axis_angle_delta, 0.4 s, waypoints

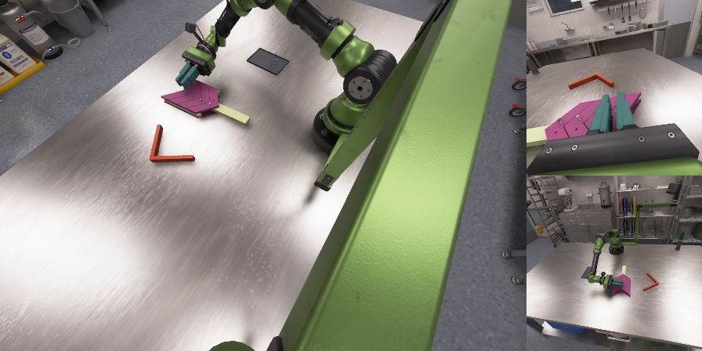R 526 128 825, 0 99 -17, 100 1 2, 13. Camera 11 450 1282, 21 -34 -92, -85 -52 0

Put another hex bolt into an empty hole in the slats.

position: -3.3 -9.3 2.8; rotation: -0.88 0.11 -0.46 25.1; gripper: 0.4
